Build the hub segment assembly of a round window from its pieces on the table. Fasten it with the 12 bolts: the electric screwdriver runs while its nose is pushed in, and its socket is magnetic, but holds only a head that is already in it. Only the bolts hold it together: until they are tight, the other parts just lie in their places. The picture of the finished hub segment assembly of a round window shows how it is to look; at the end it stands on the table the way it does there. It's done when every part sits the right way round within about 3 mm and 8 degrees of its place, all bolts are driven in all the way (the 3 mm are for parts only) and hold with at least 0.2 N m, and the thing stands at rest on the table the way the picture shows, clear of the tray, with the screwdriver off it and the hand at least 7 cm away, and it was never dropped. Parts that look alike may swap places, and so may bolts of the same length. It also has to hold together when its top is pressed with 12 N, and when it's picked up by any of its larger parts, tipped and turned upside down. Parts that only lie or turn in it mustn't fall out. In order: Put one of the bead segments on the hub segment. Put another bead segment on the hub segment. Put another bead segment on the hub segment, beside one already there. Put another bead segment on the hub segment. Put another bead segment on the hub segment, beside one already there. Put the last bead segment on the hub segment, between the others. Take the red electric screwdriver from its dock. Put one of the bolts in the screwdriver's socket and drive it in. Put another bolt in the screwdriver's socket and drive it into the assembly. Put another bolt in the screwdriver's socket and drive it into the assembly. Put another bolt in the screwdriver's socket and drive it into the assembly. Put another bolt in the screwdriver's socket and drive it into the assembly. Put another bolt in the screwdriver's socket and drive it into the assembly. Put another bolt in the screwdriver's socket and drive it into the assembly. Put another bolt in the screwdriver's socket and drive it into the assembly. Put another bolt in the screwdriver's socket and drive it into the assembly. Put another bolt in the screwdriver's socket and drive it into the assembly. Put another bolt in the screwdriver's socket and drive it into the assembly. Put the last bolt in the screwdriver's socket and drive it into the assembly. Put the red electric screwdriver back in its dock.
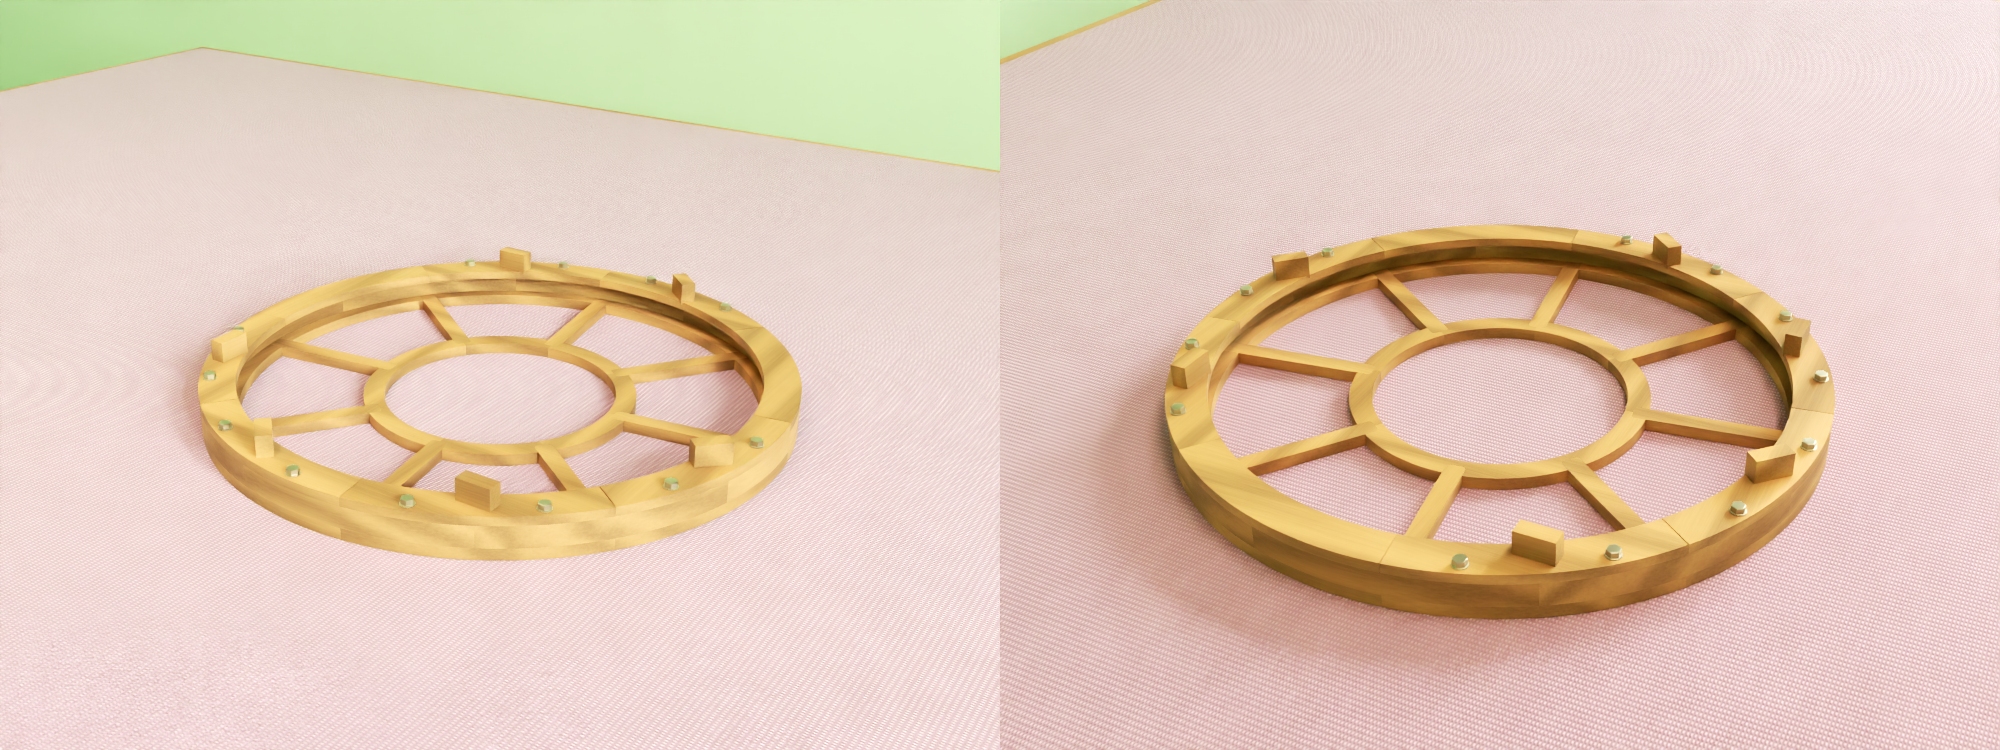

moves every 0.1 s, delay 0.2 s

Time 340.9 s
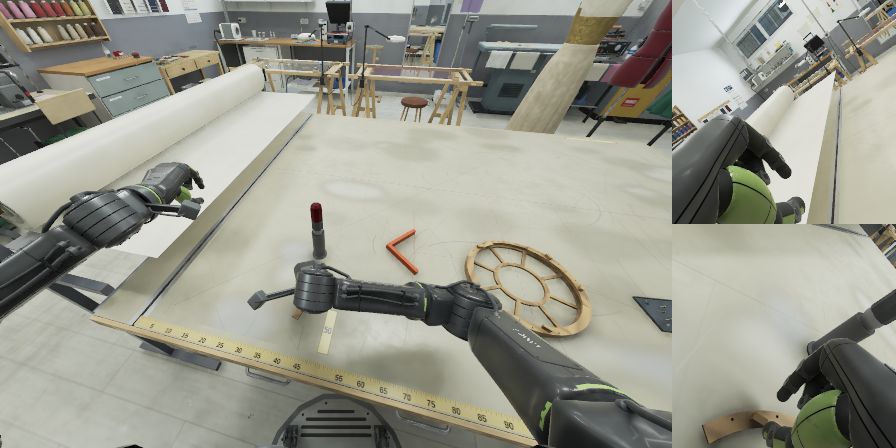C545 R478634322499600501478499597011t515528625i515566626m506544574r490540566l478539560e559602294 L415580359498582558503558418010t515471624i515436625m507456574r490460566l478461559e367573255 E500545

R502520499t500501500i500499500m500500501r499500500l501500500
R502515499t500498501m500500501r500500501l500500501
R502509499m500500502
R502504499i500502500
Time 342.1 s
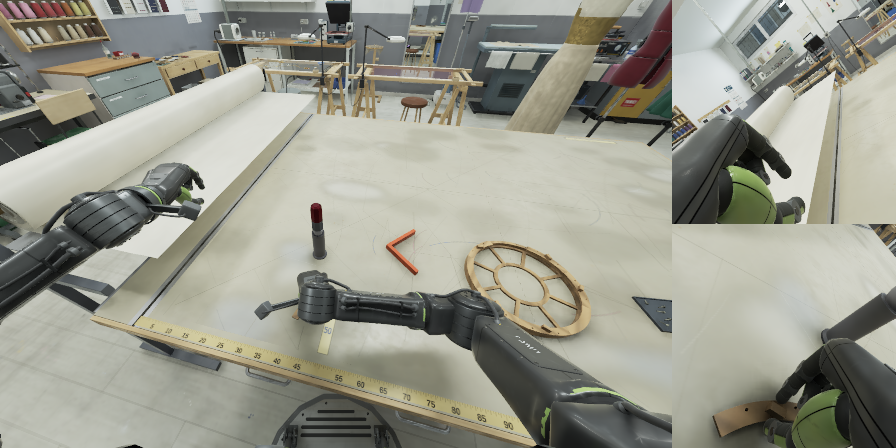C545 R478644322499600501479499598005t515533625i515562626m506544574r490540566l479539560e561605291 L415580359498582558503558418010t515471624i515436625m507456574r490460566l478461559e367573255 E500545

Rt500504498i501496499
Rt500505498i501492499m500500497r500500497l500500498
Rl500500497
Rm500500497
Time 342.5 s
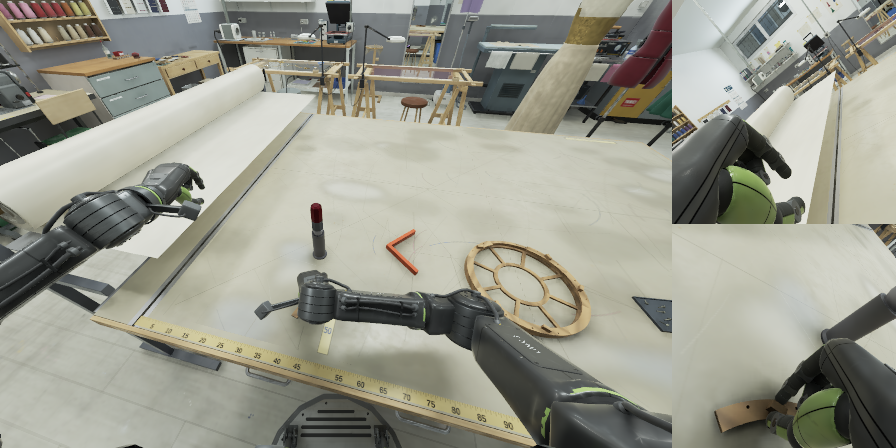C545 R478644322499600501479499598000t515538624i516560625m506544574r490540566l479539560e561605292 L415580359498582558503558418010t515471624i515436625m507456574r490460566l478461559e367573255 E500545

R501498499m500500497r500500497l501500497
R501492499t501504499m500500497
R501484499m500500497r500500497l500501498
R501475499t501505498m500500497r500501498
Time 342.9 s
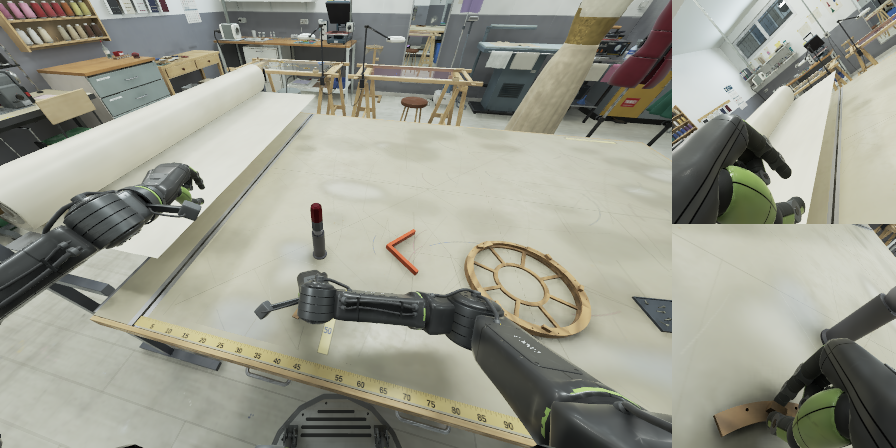C545 R478644322499600501479499598000t515538624i516557625m506544570r490540562l479539556e561605292 L415580359498582558503558418010t515471624i515436625m507456574r490460566l478461559e367573255 E500545

R501473499l500501499
R501483499r499501499l500501499
hold
hold
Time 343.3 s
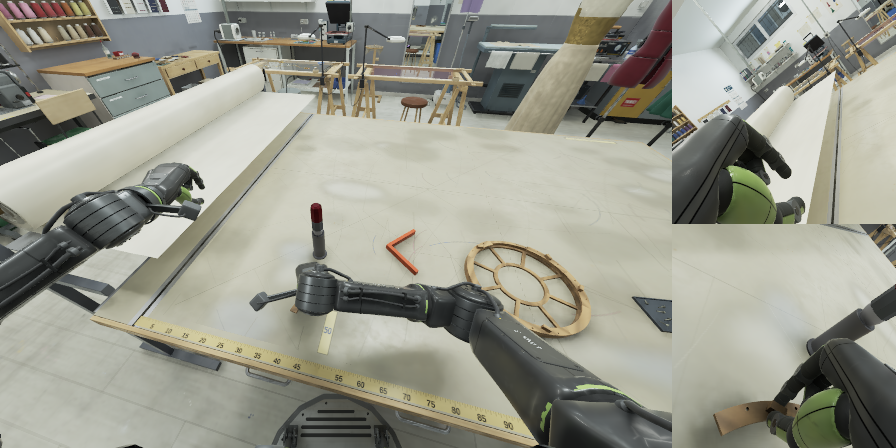C545 R478634322499600501479499598000t515538624i516558625m506544567r491541560l479540554e560603294 L415580359499582558503558418010t515471624i515436625m507456574r490460566l478461559e367573255 E500545

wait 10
Rt500504499
hold
hold
hold
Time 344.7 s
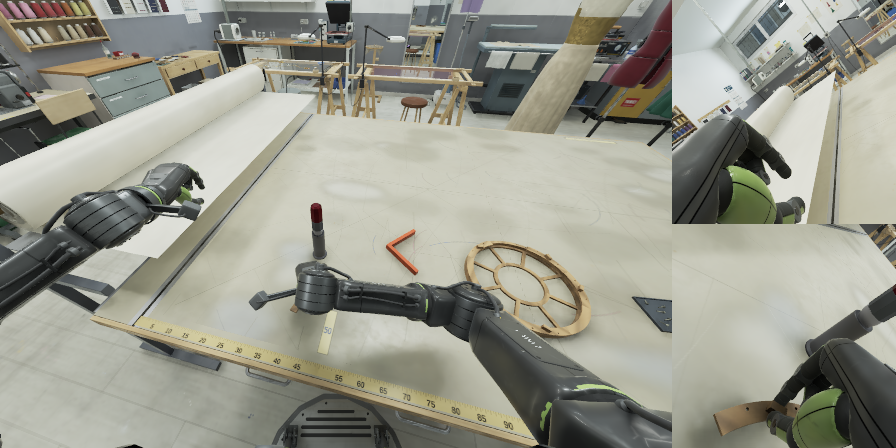C545 R478634322499600501479499598000t515538624i516557625m506544567r490541559l479541554e560602294 L415580359498582558503558418010t515471624i515436625m507456574r490460566l478461559e367573255 E500545

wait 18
R502496500i501495499
R508490502500502500500e504494505
R516484505500504500500
R527481508501506501500t501505499
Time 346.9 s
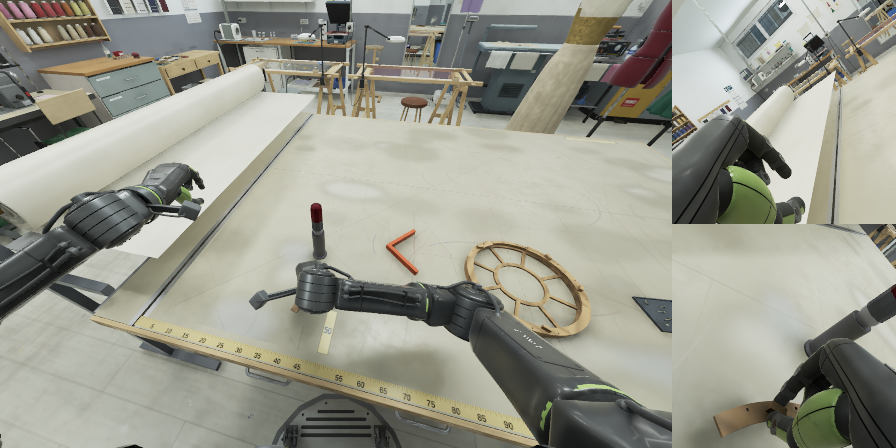C545 R479633322499600501479499598000t515538624i516557625m506544567r490541559l479541554e560602294 L415580359498582558503558418010t515471624i515436625m507456574r490460566l478461559e367573255 E500545

R537483510501507501500
R544491514501507501500
R546497516501507501500
R547500514500507500500e537493490
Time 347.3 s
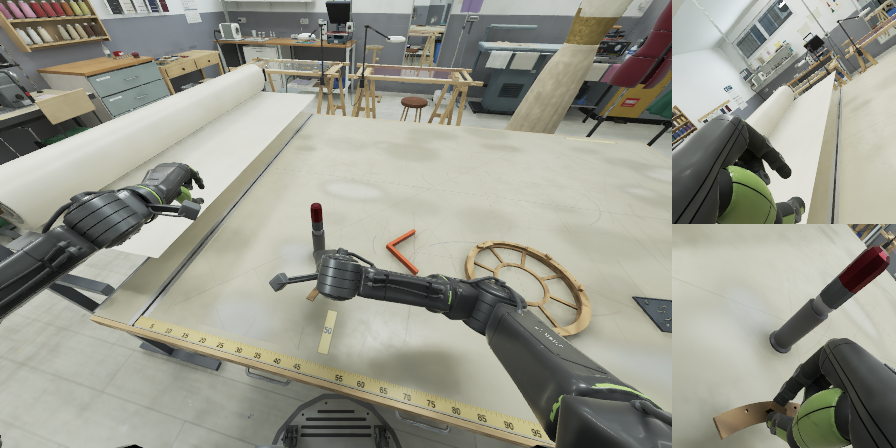C545 R492626327498600502488497599000t515538624i516557625m506544567r490541559l479541554e568599295 L415580359499582558503558418010t515471624i515436625m507456574r490460566l478461559e367573255 E500545

R546500512500507500500
R547498513501508500500
R548497513501508500500
R549498513501508500500e535487482
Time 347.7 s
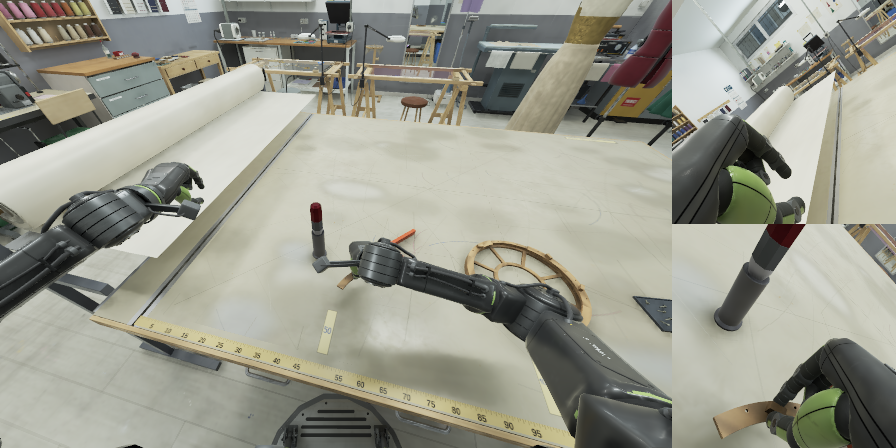C545 R512626333498600503499497600000t515538624i516557625m506544567r490541559l479541554e585596290 L415580359499582558503558418010t515471624i515436625m507456574r490460566l478461559e367573255 E500545

R548499513501507501500
R546499513501507501500
R547500514501508500500
R546500515501508500500
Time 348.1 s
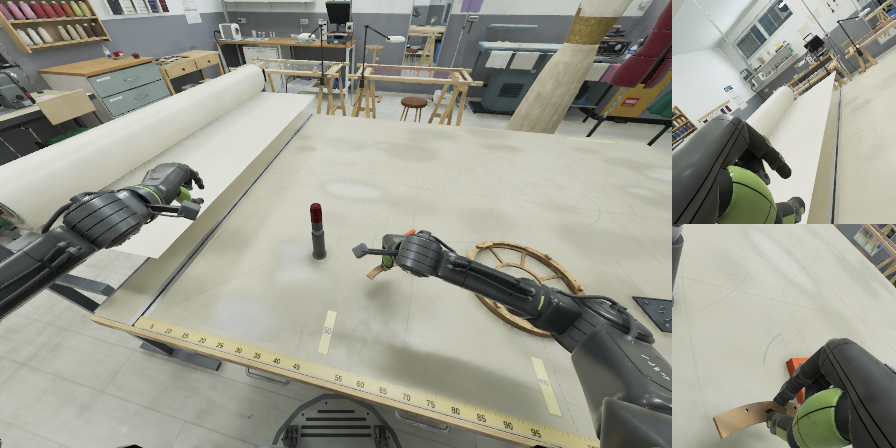C545 R536626340498600505512495599000t515538624i516557625m506544567r490541559l479541554e603591279 L415580359498582558503558418010t515471624i515436625m507456574r490460566l478461559e367573255 E500545

R547499515501508500500e523485483
R547499514502507500500
R546499513502507500500
R546499512501508501500
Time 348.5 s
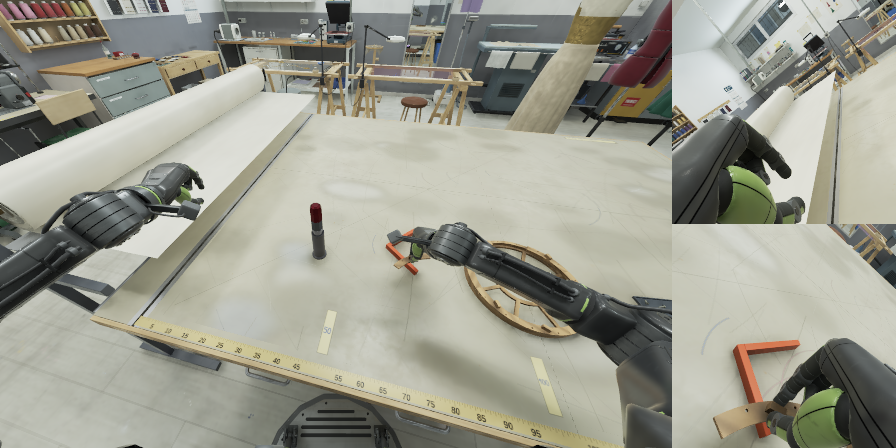C545 R554626346498600507523494597000t515538624i516557625m506544567r490541559l479541554e610586273 L415580359498582558503558418010t515471624i515436625m507456574r490460566l478461559e367573255 E500545

R547499511501508501500
R547500511501507500500
R547500512501507500500
R546499512502508500500
